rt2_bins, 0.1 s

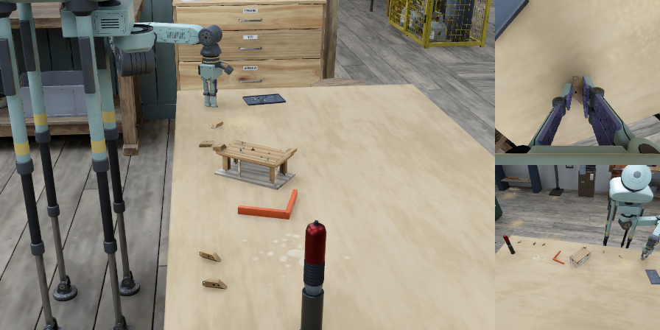R 480 211 23, 0 0 -100, -47 -89 0, 17. Base. Camera 429 -2030 760, 7 91 -41, 100 -8 0

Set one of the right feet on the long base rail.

0 128 128 131 128 128 128 255 128 128 128
